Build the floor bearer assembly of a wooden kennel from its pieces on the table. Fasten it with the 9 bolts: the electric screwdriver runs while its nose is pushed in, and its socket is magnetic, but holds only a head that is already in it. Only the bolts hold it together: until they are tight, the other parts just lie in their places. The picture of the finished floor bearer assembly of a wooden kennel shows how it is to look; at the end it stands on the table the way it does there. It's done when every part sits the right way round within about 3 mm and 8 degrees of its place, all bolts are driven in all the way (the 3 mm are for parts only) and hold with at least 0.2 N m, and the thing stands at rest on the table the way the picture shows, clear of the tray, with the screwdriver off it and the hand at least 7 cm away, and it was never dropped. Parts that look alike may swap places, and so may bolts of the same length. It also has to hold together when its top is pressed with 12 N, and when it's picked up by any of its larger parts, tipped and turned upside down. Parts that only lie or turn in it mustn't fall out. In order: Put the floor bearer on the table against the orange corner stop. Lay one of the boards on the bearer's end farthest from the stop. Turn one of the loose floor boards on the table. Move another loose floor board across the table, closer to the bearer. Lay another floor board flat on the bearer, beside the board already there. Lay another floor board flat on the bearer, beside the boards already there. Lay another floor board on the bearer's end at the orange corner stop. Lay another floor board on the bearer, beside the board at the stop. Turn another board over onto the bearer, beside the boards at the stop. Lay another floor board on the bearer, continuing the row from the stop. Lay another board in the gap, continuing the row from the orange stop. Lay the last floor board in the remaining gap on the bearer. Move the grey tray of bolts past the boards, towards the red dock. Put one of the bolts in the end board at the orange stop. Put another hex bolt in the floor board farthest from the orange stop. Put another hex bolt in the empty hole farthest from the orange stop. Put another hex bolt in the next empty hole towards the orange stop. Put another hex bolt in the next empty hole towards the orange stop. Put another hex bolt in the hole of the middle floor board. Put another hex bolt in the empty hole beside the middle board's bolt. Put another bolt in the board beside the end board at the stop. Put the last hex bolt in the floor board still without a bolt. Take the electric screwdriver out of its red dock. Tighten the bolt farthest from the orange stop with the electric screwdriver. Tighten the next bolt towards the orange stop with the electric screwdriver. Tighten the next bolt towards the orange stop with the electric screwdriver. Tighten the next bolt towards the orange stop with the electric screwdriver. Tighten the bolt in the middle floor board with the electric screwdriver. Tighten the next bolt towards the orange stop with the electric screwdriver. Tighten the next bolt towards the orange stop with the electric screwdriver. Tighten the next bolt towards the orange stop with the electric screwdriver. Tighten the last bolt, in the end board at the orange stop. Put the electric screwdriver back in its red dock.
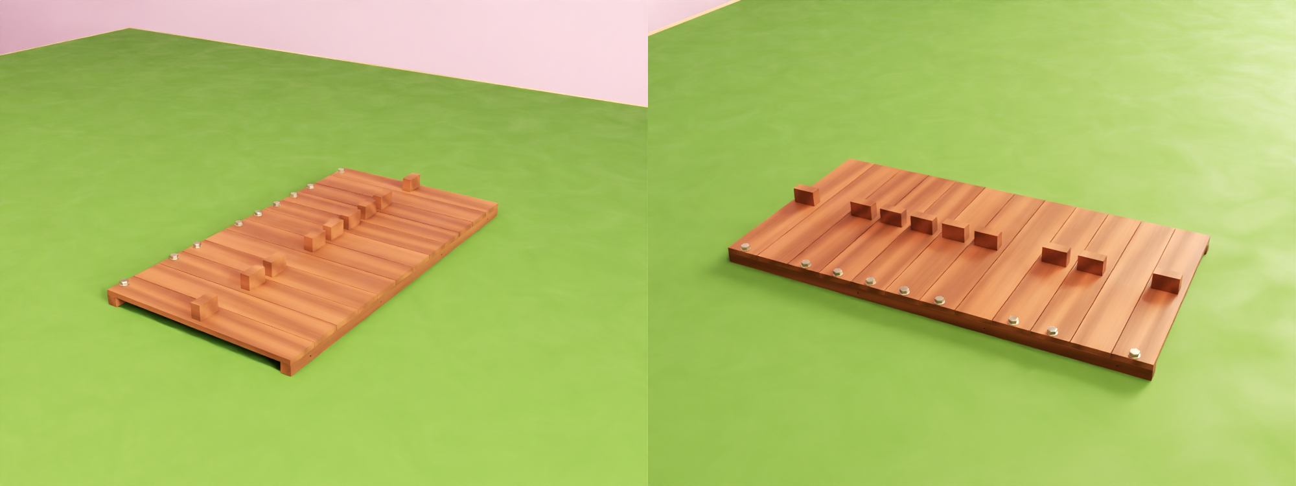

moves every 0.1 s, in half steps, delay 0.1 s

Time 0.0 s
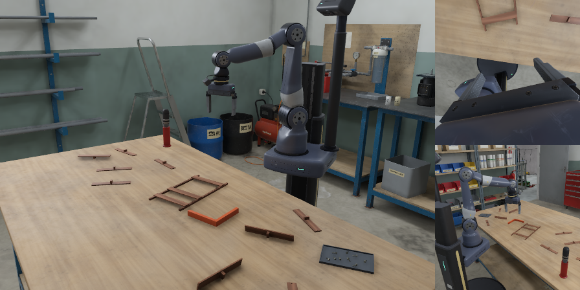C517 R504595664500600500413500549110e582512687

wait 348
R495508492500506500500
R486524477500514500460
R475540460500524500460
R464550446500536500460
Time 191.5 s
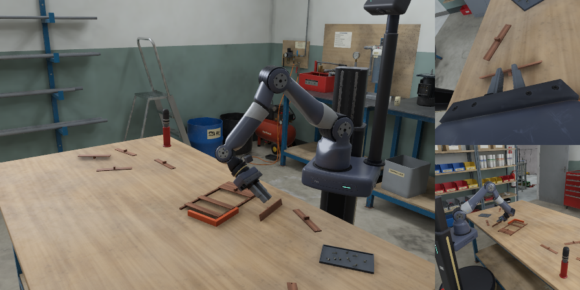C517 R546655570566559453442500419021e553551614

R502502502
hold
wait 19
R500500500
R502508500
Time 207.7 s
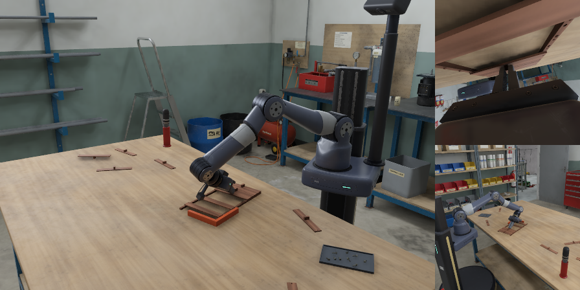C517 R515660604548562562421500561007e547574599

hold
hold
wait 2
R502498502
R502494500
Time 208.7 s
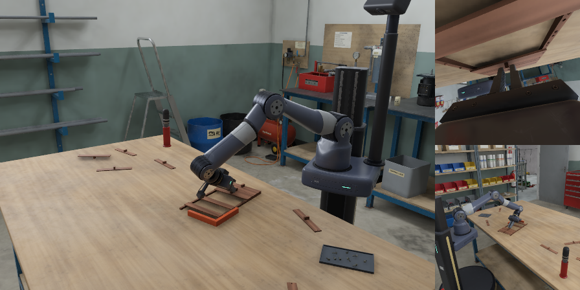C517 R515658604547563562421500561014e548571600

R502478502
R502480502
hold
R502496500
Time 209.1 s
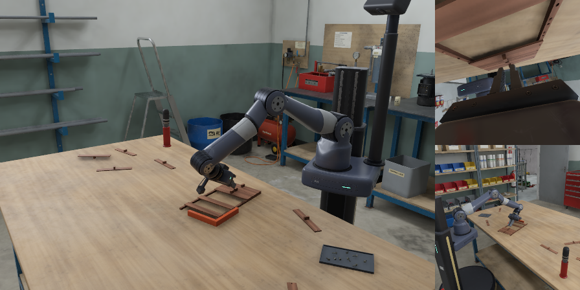C517 R515653604547563561421499561014e549569600

hold
hold
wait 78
R502496500500498500500
R508482495496494498500
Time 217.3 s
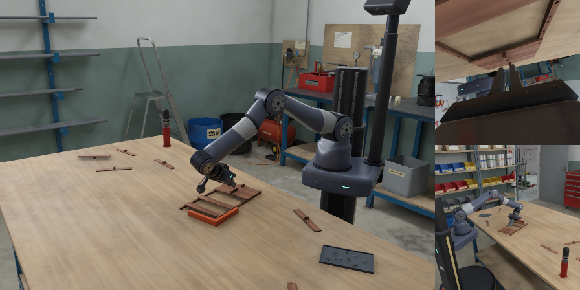C517 R515653604547563562421500561014e549569600

R517470489490488495507
R534474476479474489500
R550484463469460484500
R557490456463450482500
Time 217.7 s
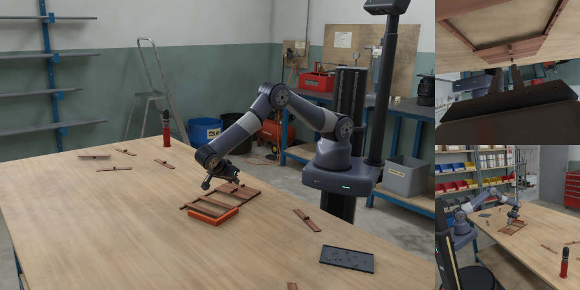C517 R520649600542567561413511548021e556558598

R557496456461446483500
R553498456461446481500
R551498457463446480500
R552500461465444482500
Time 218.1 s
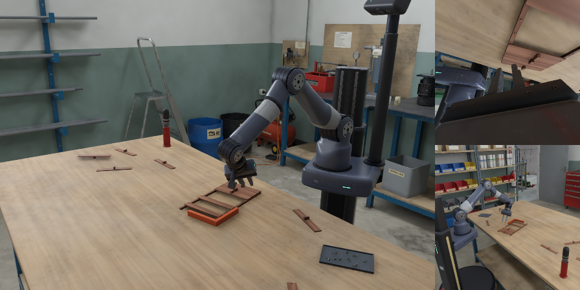C517 R532648590529579553405532503021e568545596

R550500463465442484500
R549498459467440484500
R549498457469442486500
R551502457469440486500
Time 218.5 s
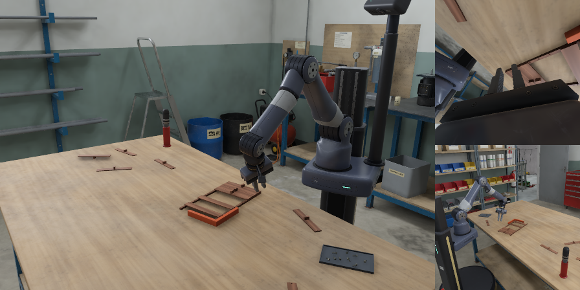C517 R543648581517589542420538454021e579536597

R553502458469440488500
R555500456469440490500
R559498454471438492500
R561498454474436494500
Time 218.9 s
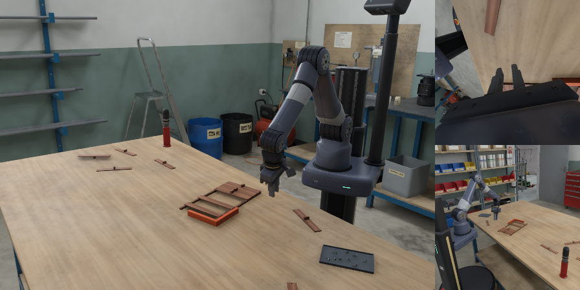C517 R555649571509596527454528416021e589530598

R559500452474436494500
R565502450474436496500
R565504452474440498500
R563512456478446499500
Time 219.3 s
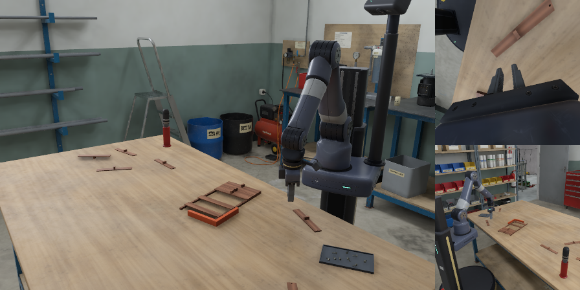C517 R569650560503599510500510401021e598526599

R552520463482456501500
R531526476490474501500
R511528491496492500500
R502518500
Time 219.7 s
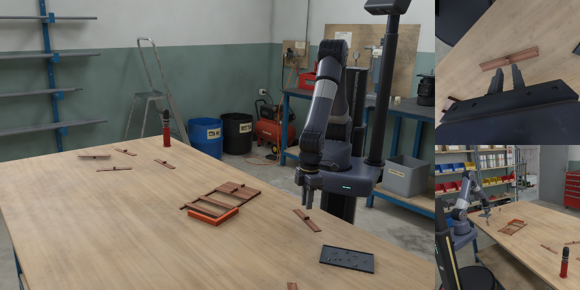C517 R578654553501600501527501404021e601527595

R500506502
hold
hold
hold
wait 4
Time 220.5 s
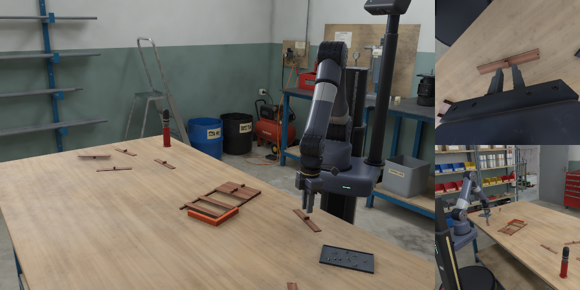C517 R578656553501600500527500404021e600527594

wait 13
R500506500
R500516502
R500520504
R500520504
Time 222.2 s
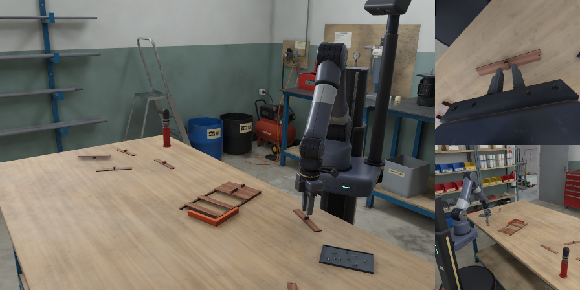C517 R578659553501600500527500404021e599529593

R502518502500498500500
R502516502
R500512502
R500510502
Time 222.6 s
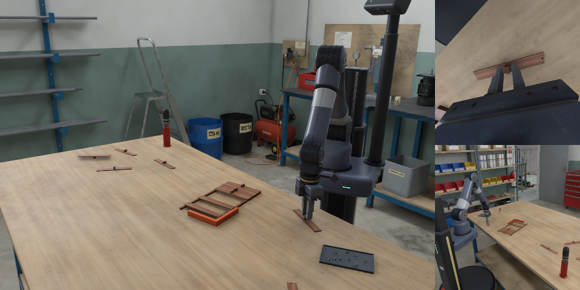C517 R578663553501600500528500404021e598531590

R500506502
R500504500
R500502500
hold
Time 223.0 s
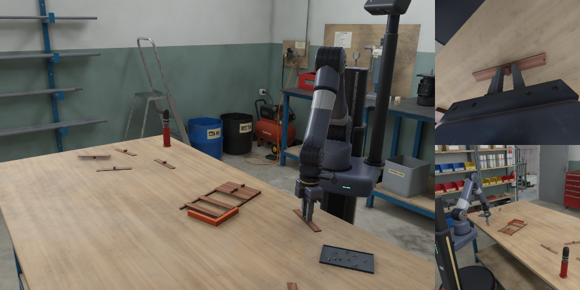C517 R578664553501600500528500404021e598532589

R500500500500500500494
hold
R500500500500500500494
R500498502500500500495
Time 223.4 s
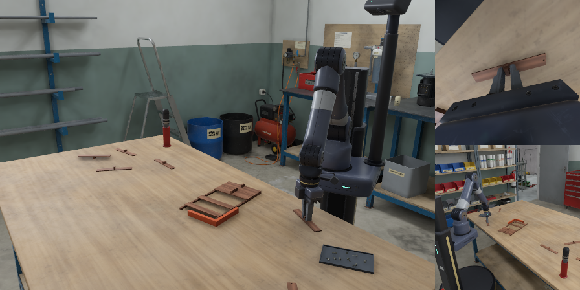C517 R578664553501600500528500404013e597532589

R500498502500500500496
R500498502500500500497
hold
hold
R500500500498500500497
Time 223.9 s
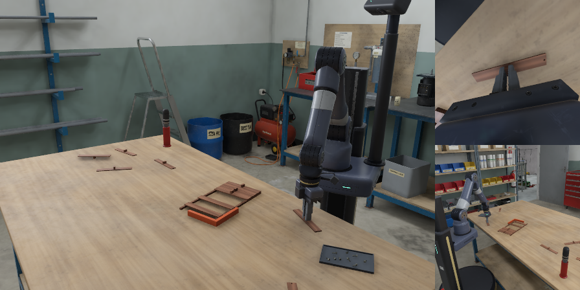C517 R578664553501600501528500404007e598532589

hold
hold
hold
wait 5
R500490502500502500500
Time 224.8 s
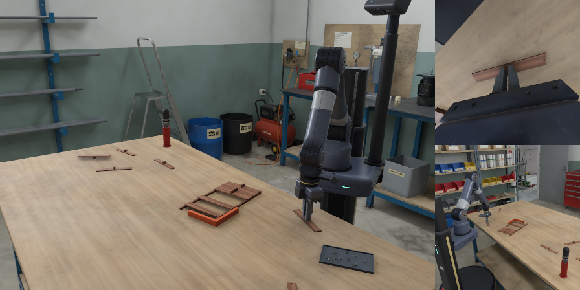C517 R578664553501600500528500404007e598532589

R500468502
R492448503500510500500
R474436506500530500500
R450438507500550500500
